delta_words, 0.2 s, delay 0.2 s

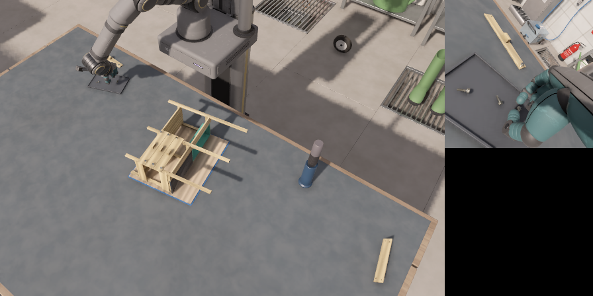R -439 1114 1157, -9 100 2, 30 0 95, 4, tips 15 27 91, 15 52 92, 5 36 62. Base. Camera 1138, 1 81 59, 100 -1 0

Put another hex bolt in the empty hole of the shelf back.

R left 6 down 9 away 6 close 1t500500500i501501500m500500500 B500500500
